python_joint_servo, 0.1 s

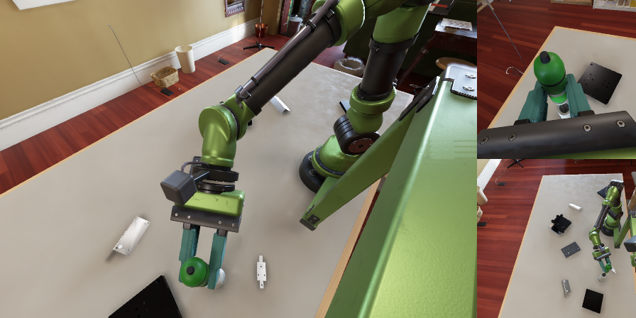R joints -37 12 27 114 56 51 59, 79 470 240, -42 72 -55, 86 51 1, 31. Camera 28 444 537, 38 -45 -81, -76 -65 0
arm.servo_j([-0.638, 0.213, 0.477, 1.988, 0.975, 0.885, 1.037])
arm.gripper.move(0.031)

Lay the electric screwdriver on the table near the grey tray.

arm.servo_j([-0.638, 0.183, 0.472, 1.958, 0.928, 0.924, 1.093])
arm.gripper.move(0.000)
